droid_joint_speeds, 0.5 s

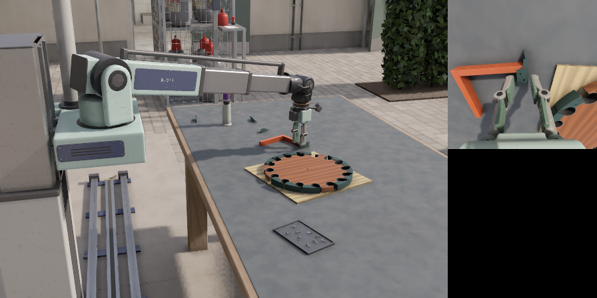R joints -27 79 188 188 0 -79 5, 783 362 37, 0 0 -100, 37 -93 0, 28. Torso joints 695. Base. Camera 83 -1375 728, 21 91 -37, 97 -22 -1

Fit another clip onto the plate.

[0.00, 0.00, 0.000, 0.000, 0.00, 0.00, 0.00, 0.81, 0.000, 0.000, 0.000, 0.000]
